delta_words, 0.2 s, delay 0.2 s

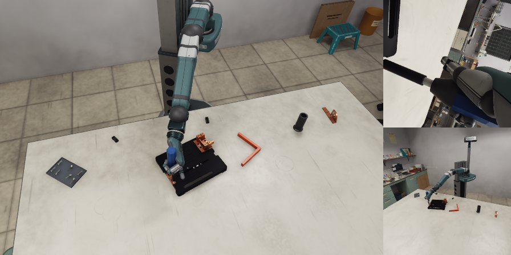R -107 896 528, -67 46 -58, 65 0 -76, 0, tips 67 96 78, 21 34 82, 4 31 72. Base. Camera 1047, 0 76 65, 100 0 0

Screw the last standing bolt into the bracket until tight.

R up 4 tipaway 0t497500502i501501489m501503490 B500500500
